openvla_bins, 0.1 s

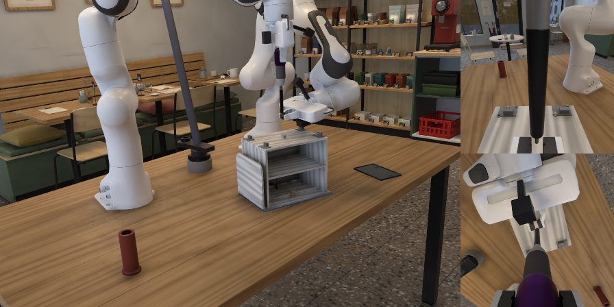R 155 -296 1362, 7 95 30, 14 28 -95, 36. L 177 -121 1421, -89 33 -32, -41 -25 88, 9. Camera 1343, -6 -95 -30

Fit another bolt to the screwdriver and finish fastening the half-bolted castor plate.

128 128 128 128 128 128 85 129 128 129 128 128 128 31
